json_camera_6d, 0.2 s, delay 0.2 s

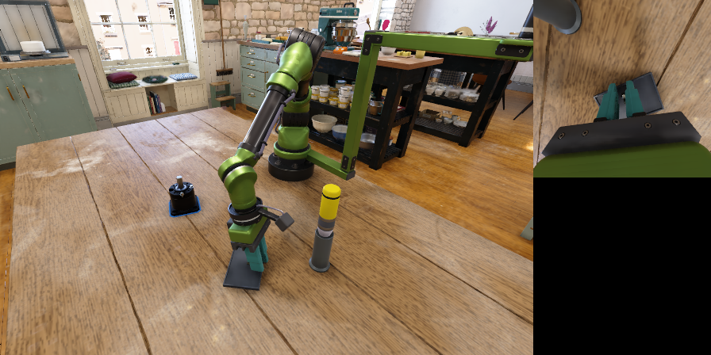R -17 187 592, 17 88 45, -36 48 -80, 17. Camera 494, 1 -85 -52
{"arm": {"position": [-0.017, 0.187, 0.592], "rotation": [0.919, 0.024, -0.394, -0.356, 0.481, -0.801], "gripper": 0.017}}

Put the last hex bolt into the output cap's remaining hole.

{"arm": {"position": [-0.016, 0.191, 0.594], "rotation": [0.919, 0.023, -0.394, -0.356, 0.480, -0.802], "gripper": 0.000}}
